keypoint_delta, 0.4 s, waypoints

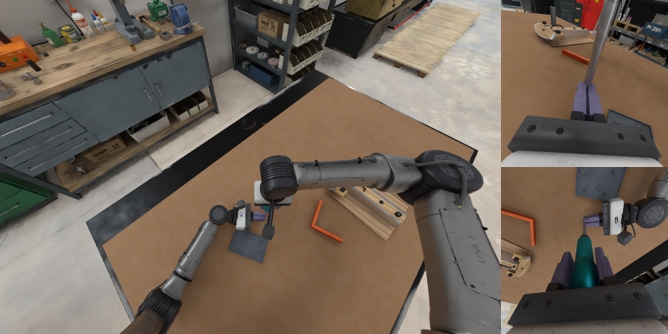R 58 493 163, 0 100 2, -100 0 -1, 34. L 48 688 165, 99 13 0, 0 0 -100, 2. Base. Head 0 60. Camera 763, 0 87 50, 100 0 0

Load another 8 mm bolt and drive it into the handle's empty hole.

R500495502463501496532500496 L500501500499499506499499497 B500500500
